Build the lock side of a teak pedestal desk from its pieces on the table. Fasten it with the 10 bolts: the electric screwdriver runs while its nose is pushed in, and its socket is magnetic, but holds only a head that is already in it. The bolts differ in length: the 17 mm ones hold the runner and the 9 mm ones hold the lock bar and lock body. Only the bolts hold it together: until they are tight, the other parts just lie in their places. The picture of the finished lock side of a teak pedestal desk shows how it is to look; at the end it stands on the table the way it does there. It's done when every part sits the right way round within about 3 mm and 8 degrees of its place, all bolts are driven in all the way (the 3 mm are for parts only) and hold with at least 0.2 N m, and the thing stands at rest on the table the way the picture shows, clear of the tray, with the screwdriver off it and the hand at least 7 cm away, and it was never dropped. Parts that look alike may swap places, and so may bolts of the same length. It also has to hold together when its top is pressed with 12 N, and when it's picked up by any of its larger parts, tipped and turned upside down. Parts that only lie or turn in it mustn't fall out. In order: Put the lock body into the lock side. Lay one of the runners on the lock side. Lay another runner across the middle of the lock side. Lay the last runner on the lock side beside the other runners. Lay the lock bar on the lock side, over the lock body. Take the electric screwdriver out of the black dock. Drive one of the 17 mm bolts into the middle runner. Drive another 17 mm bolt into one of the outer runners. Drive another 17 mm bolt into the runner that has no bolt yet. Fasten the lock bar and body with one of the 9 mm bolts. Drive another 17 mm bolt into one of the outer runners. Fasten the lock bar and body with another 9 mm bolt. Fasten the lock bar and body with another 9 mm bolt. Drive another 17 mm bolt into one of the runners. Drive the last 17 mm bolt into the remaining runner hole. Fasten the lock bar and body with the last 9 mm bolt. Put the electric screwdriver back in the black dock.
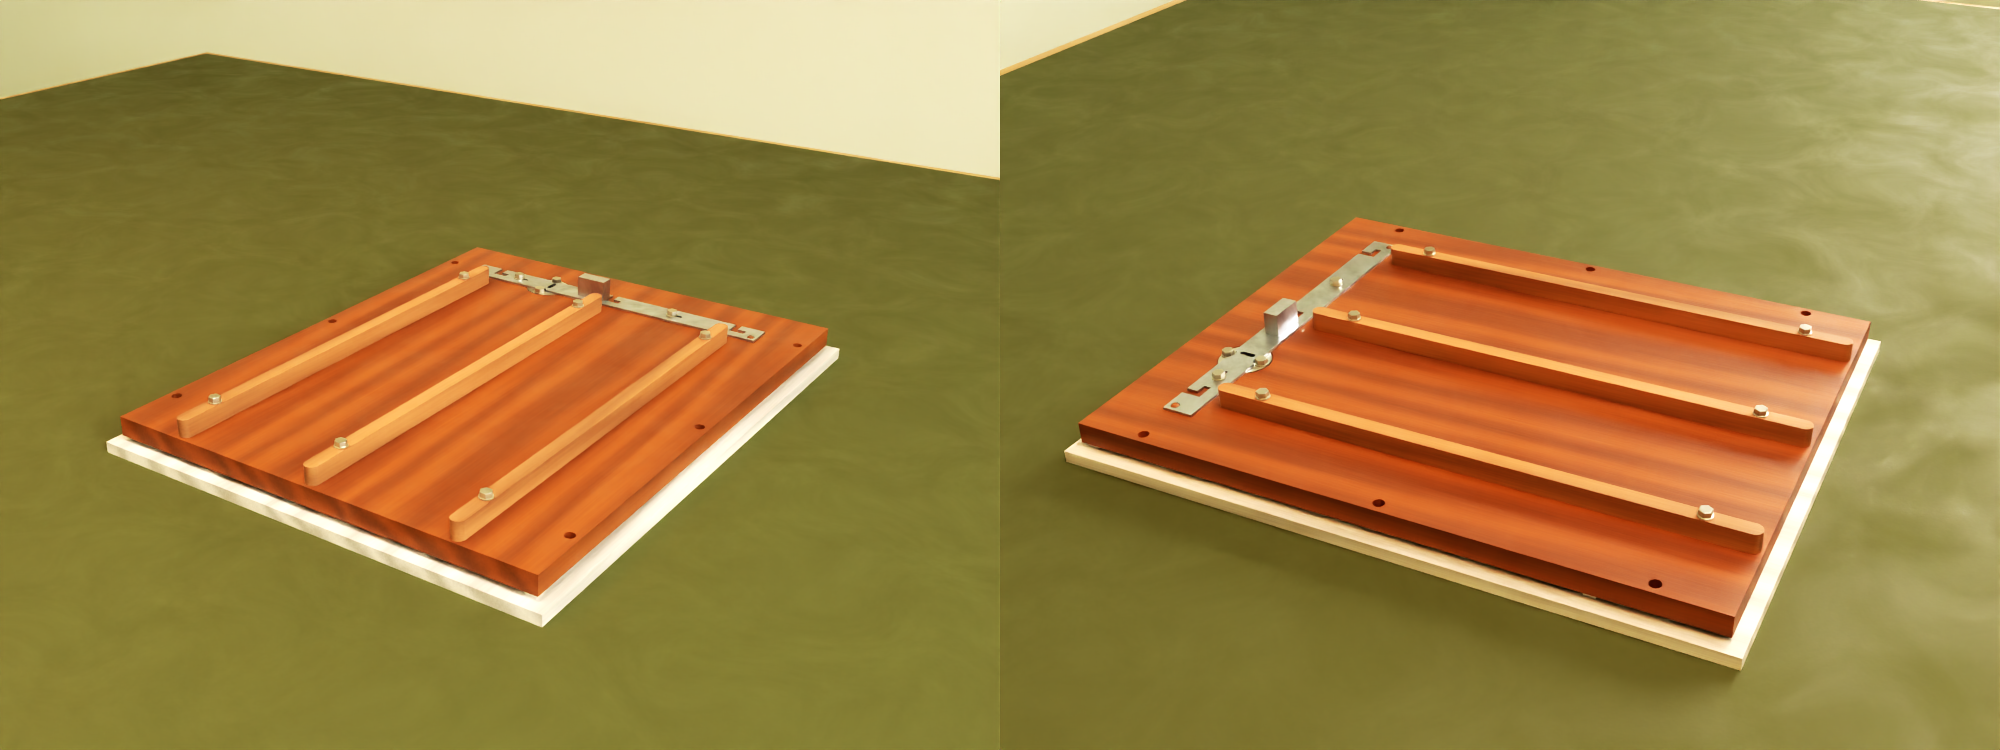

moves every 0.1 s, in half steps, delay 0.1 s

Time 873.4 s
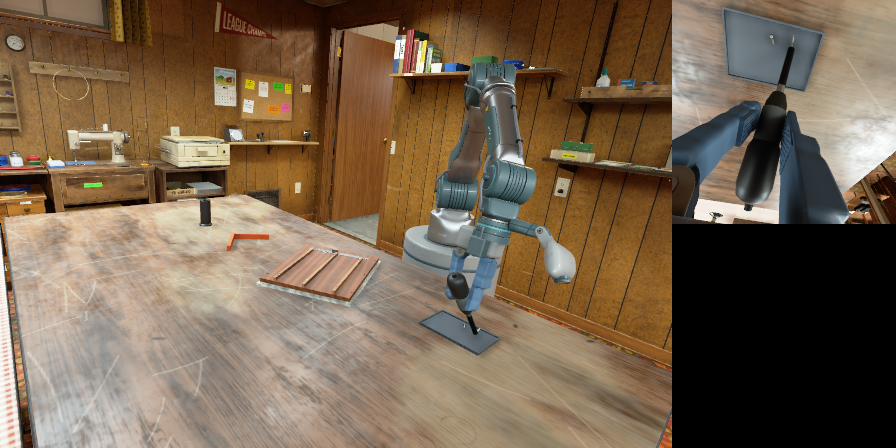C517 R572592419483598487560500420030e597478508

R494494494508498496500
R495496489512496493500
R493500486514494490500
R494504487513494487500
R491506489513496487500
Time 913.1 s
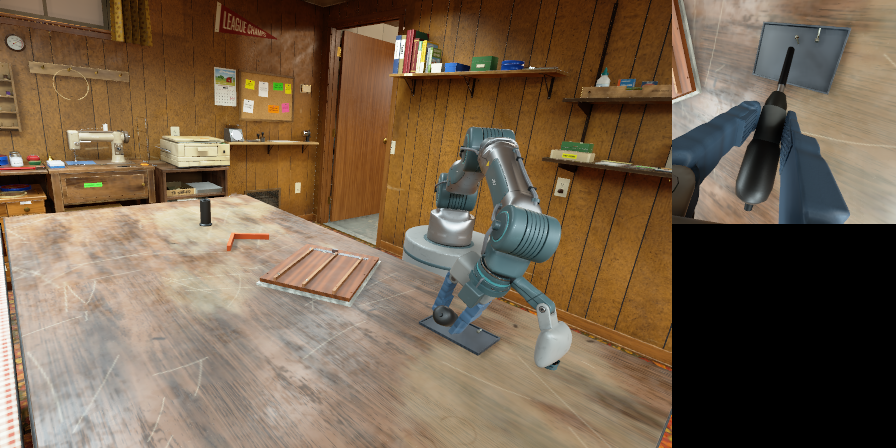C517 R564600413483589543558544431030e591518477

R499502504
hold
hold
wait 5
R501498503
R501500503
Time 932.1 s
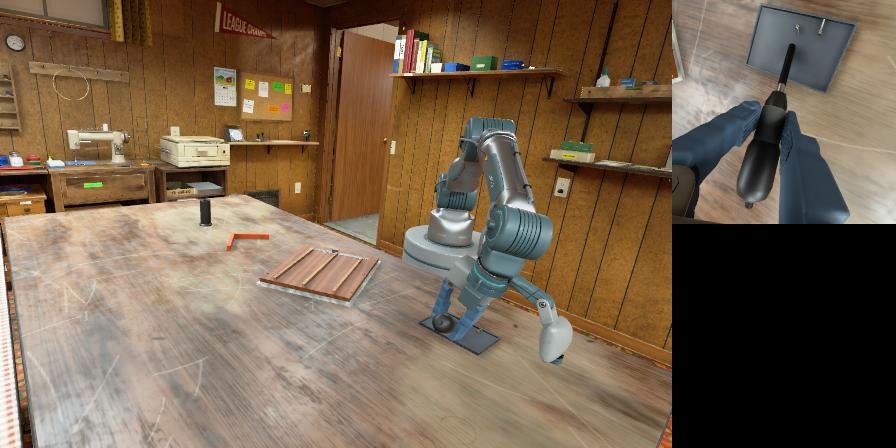C517 R564603413485593533566535434030e591511480

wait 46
R501488503497502501500
R502474504494502498500
R511464502491504496500
R520468499487508494500
R525480495486510493500
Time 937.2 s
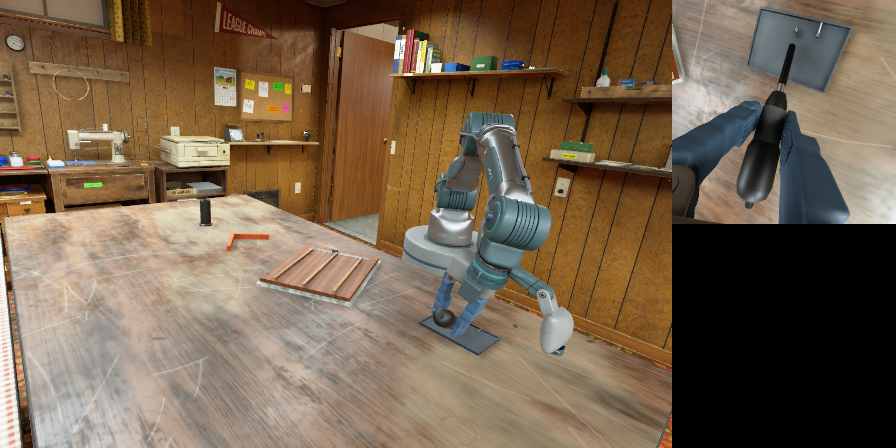C517 R565598413487595529565530430030e591506483

R522490496488508492500
R517496497492504494500
R510502499495502497500
R506502502
hold
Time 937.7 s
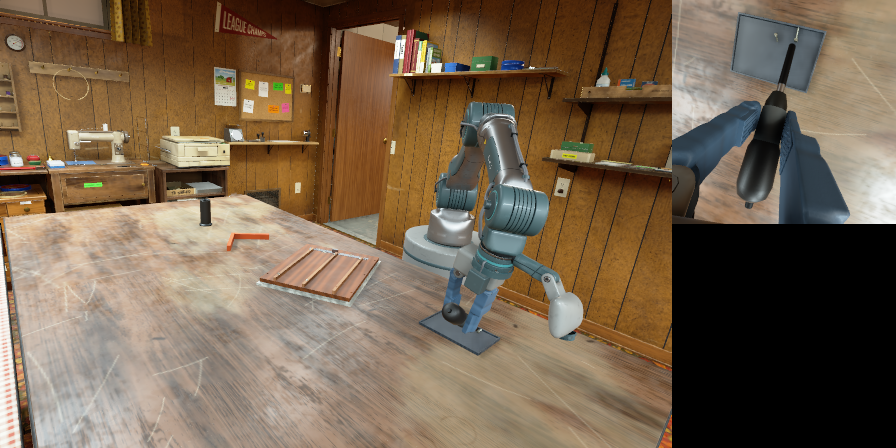C517 R570598411493597522563521425030e591503485

hold
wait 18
R502496504
R504496508
R507498512
R507498512
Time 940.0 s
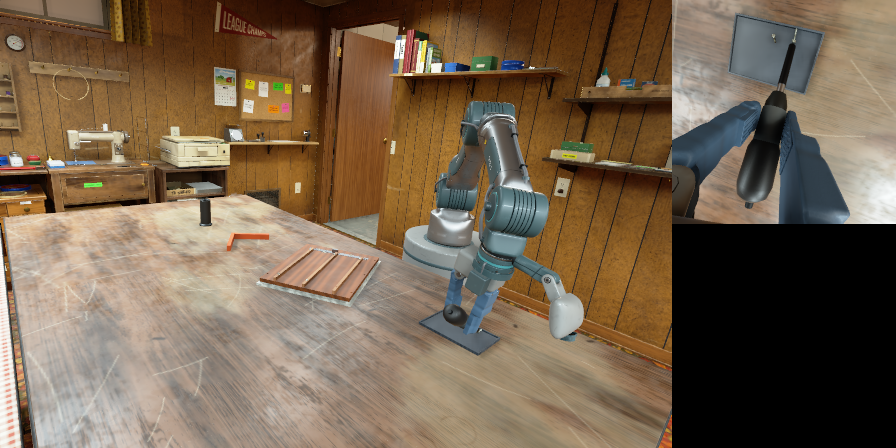C517 R570599412493597522563521425030e592502486

R506500509
R504502505
hold
R501500503
R501500503
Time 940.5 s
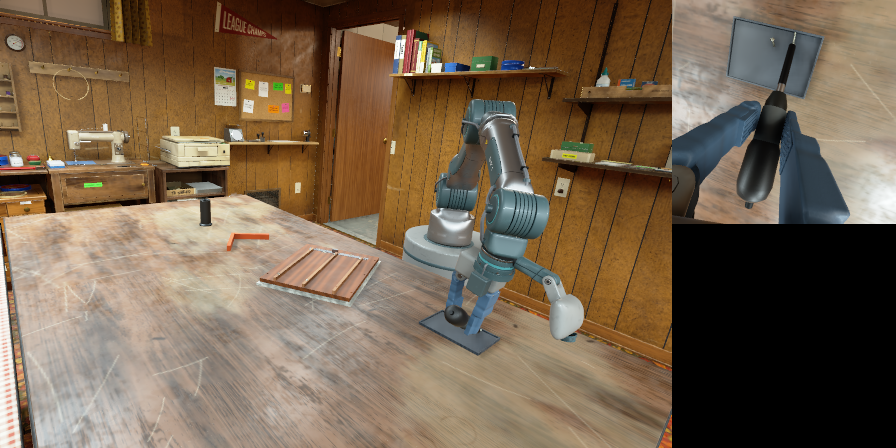C517 R571600413493597522563521425030e592501486

R502500504
R502498504
R499498504
R499498504
hold
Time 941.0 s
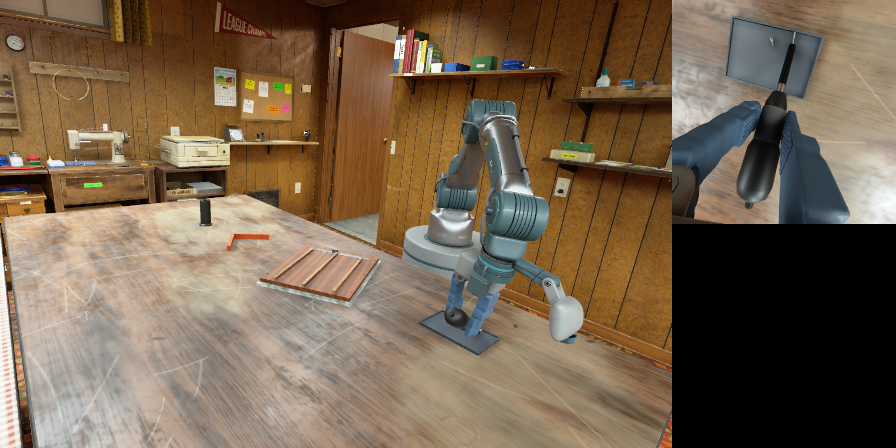C517 R571601413493597522563521425030e592502486

R502498504
hold
R501496503
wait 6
R501494503
hold
R499496504
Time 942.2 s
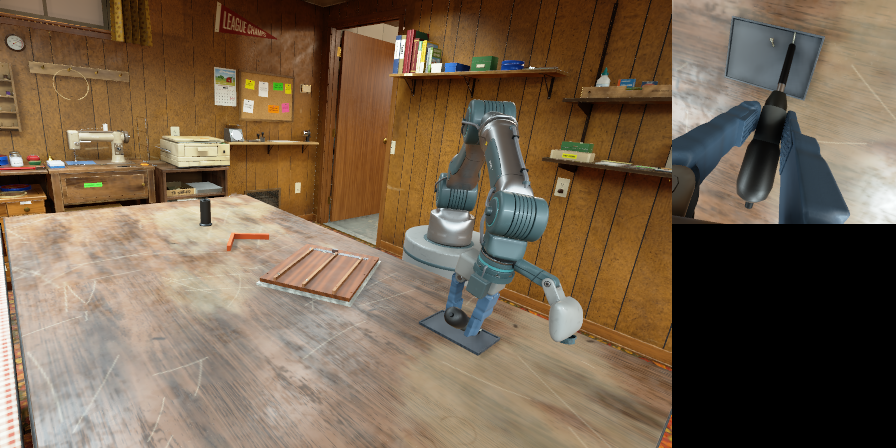C517 R572601413493597522563521425030e592501486

hold
hold
hold
R502496504
hold
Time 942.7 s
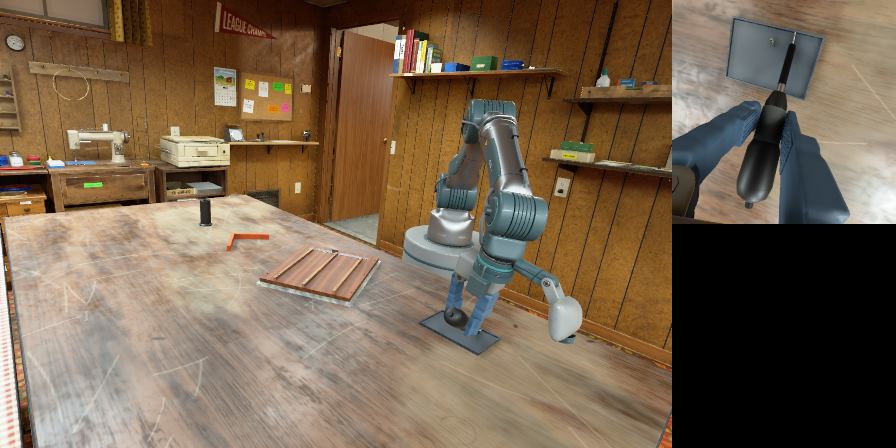C517 R571601413493597522563521425030e592501486

hold
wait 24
R499494504
hold
R501494506
hold
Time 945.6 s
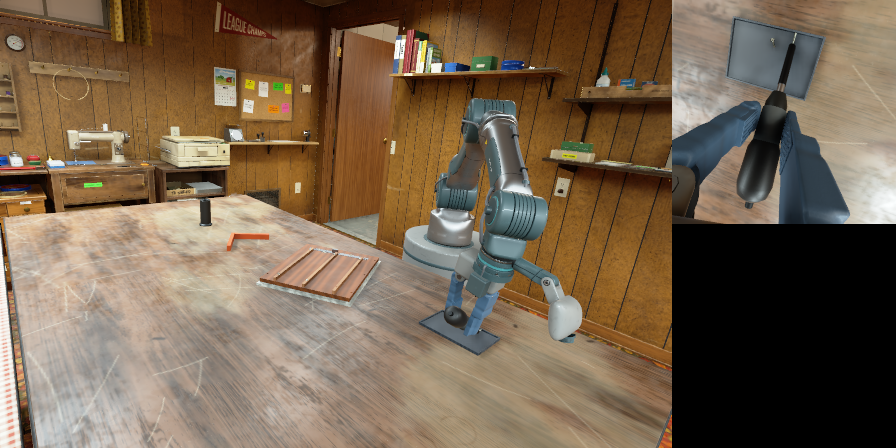C517 R571601414493597522563521425030e592501487

R502494504501500498500
R501496503502500497500
R501498503505502496500
R501500503506502494500
R501500503506500494500
